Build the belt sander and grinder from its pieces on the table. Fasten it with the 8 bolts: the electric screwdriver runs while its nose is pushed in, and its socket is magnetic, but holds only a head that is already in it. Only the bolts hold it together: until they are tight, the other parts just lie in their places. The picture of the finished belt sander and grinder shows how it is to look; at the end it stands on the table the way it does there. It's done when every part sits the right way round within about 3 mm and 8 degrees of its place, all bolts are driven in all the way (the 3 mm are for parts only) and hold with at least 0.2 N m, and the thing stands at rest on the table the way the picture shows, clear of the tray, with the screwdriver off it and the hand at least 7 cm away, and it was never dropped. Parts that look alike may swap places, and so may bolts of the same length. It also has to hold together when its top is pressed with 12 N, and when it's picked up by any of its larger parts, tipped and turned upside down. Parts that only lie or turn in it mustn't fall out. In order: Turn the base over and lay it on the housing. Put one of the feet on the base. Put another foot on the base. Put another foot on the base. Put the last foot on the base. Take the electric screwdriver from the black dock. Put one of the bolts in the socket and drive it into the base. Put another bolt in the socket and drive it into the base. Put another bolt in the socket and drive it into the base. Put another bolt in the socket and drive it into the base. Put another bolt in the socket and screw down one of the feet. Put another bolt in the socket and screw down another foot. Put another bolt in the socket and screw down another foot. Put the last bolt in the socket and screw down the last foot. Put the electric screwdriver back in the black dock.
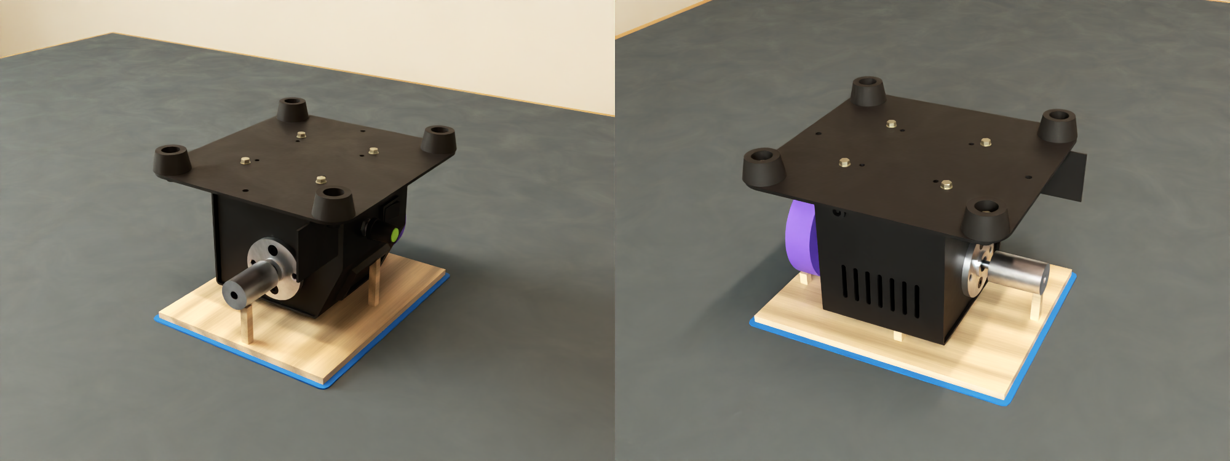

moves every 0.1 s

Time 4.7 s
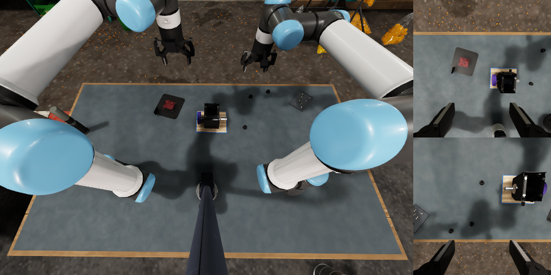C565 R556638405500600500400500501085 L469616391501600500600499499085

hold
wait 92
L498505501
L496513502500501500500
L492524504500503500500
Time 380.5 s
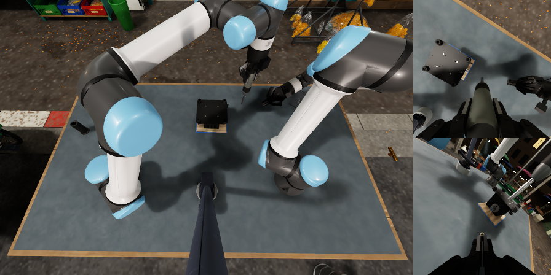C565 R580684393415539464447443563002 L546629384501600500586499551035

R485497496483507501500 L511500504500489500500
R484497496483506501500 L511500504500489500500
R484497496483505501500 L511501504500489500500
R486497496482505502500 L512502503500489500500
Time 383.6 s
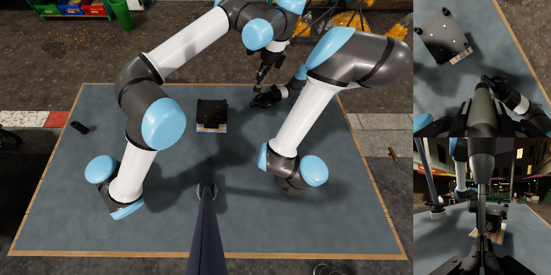C565 R562681389407508463463500593002 L560634388500600500554500584035

L500502499
L500501498
L501501499
L502501501500499500500
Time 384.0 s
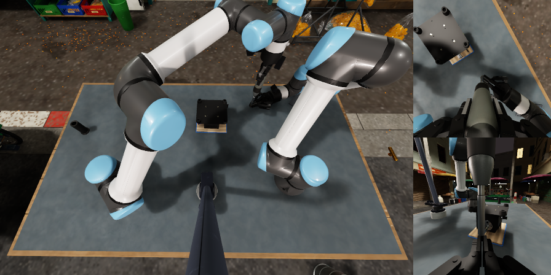C565 R562681389408508463463500593002 L560634388500600500554500584035

L502501502
L500501503
L498500502
L497500501
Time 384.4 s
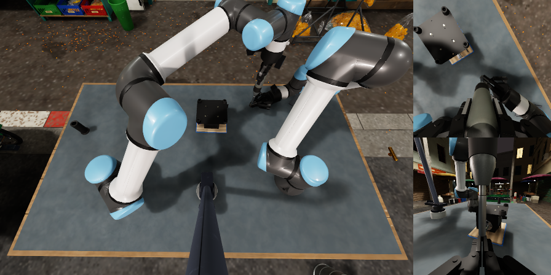C565 R562681389407509463463500593002 L560634388500600500554500584035

L497500498
L498500497
L500499496
L502499497
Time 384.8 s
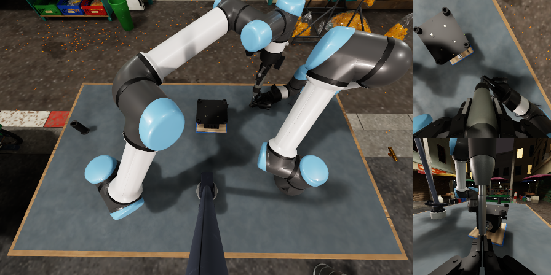C565 R562681389408508463463500593002 L559634387500600501553499584035

L503499499
L503500502
L501500503
hold
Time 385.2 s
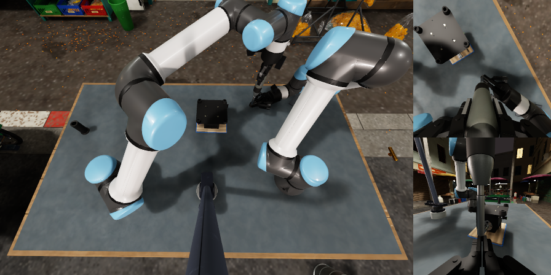C565 R562681389407508463463500593002 L560634388500600500554500584035

hold
L500499499500504500500
L500499499500520500500
L500500499500537500500
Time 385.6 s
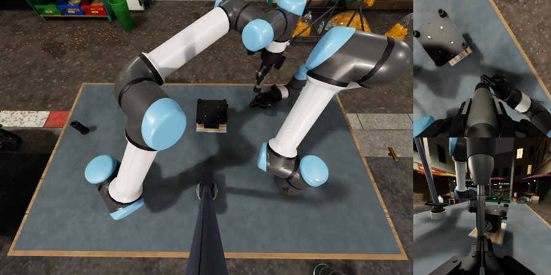C565 R562681389407508463463500593002 L560634388500600500564500577035

L499500499500545500500
L499500499500546500500
R500499500 L499500500500546500500
L500500500501546500500
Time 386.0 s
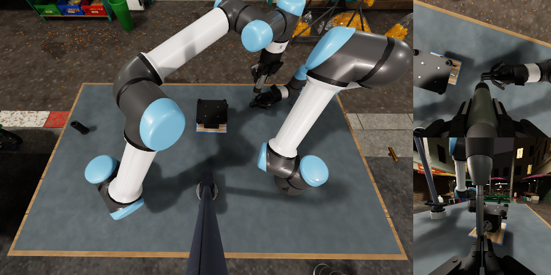C565 R562681389407508463463500593002 L560634387501600500596499528035

L500499501501546500500
L500499500500546500500
L500500500500547500500
L500500500500546500500
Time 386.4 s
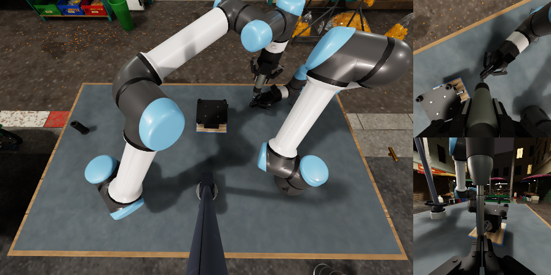C565 R562681389407508463463500593002 L560634387501600500587499451035

L500500500500545500500
L499500501500542500500
R500500500 L499500501501527500500
R500499500 L499499501501510500500
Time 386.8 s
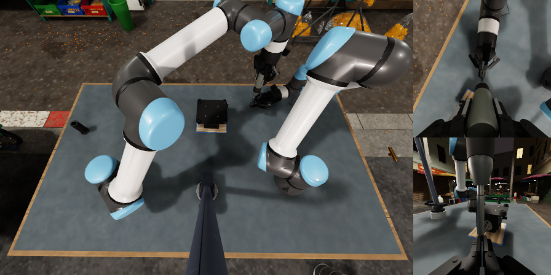C565 R562681389407508463463500593002 L560634388501600500547499412035

R500499500
hold
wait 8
L500499500
L500497500
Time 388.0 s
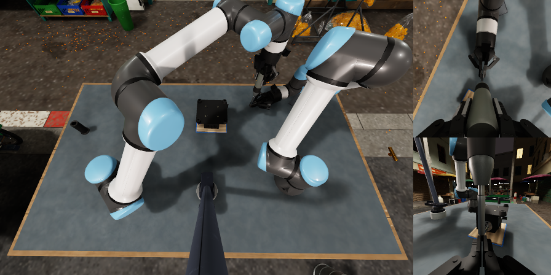C565 R562681389407508463463500593002 L560634388501600501546500411035

R500500500501500499500 L499496500
R501500500502501496500
R501499500503501493500
R501499501503500492500
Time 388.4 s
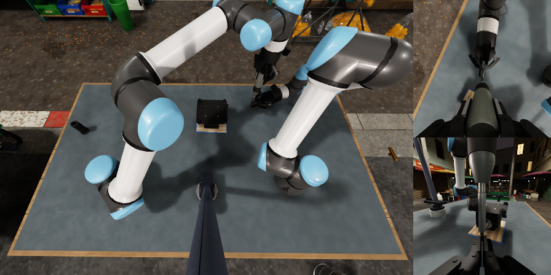C565 R562681389408514464464500593002 L559633388501600501546500411035

R501499501502500493500
hold
R500500500501500499500
hold
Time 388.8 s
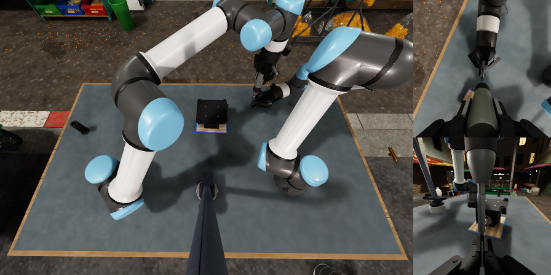C565 R563681389409520464464500593002 L559633388501600501546500411035

hold
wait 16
L500499501
L500501501
L500502500
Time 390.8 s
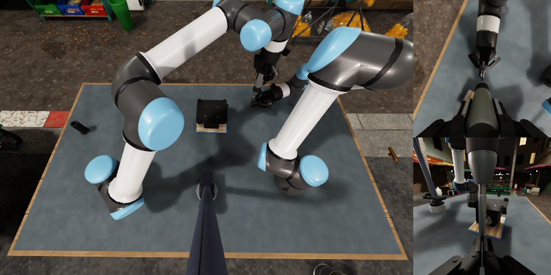C565 R563681389409520464463500593002 L559634388501600501546500411035

L499502500
L499500501
hold
L499500500
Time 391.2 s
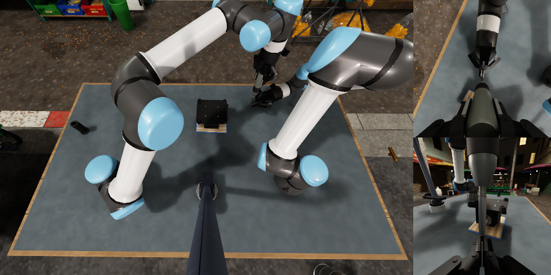C565 R563681389409520464464500593002 L559634388502600500546499411035

L499500499
L500500498
L502500499
L503500500
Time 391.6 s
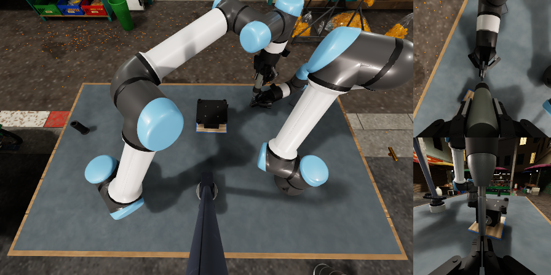C565 R563681389409520464463500593002 L559634388501600501546500411035

L503500501
L501499502
L500499503
L498499502
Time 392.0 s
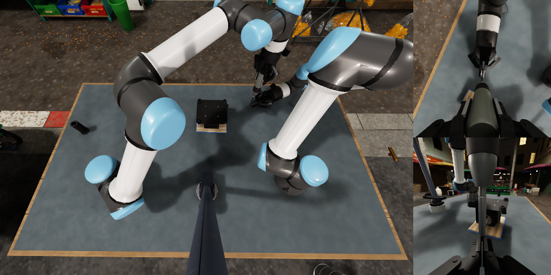C565 R563681389409520464464500593002 L560634388501600500546499411035

hold
L498499499
L499499499
L500499498
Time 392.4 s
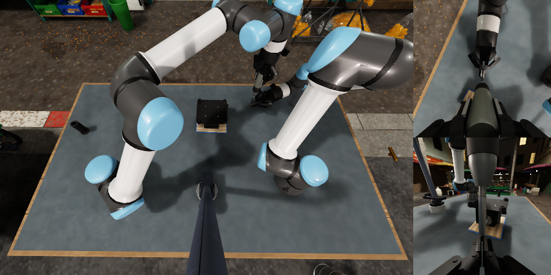C565 R563681389409520464464500593002 L559634388502600500546499411035

L502500499
L502499500
L501499502500490500500
L500499502500471499500
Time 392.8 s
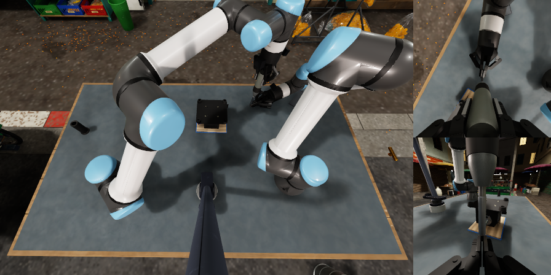C565 R563681389409520464464500593002 L560634388501600500556500417035

L500499502500458499500
L500499501501454500500
L501499500501454500500
L501500500501453500500
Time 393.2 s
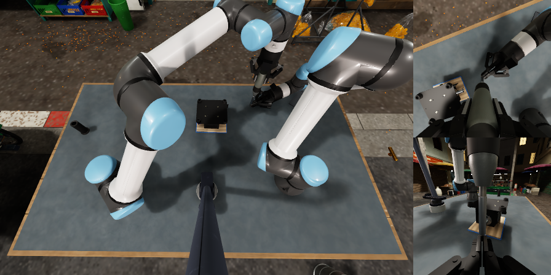C565 R563681389409520464464500593002 L560634388501600500596499472035

L501499500501454500500
L501499500501454499500
L500499500501454499500
L500499500500454500500
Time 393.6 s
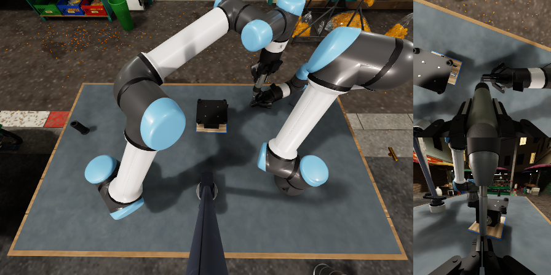C565 R563681389409520464463500593002 L560634388500600501592499540035

L501500500500454500500
L501500500500454500500
L500500500500464500500
L500500500500483500500
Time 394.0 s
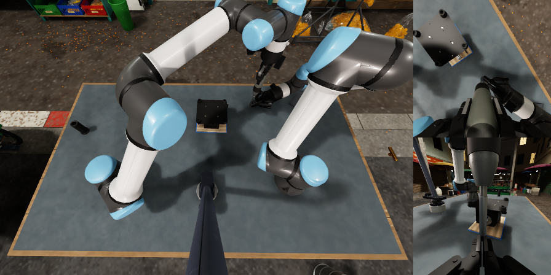C565 R563681389409520464463500593002 L560634388500600500557500582035

L500499499
hold
hold
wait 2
L500499500500499500500
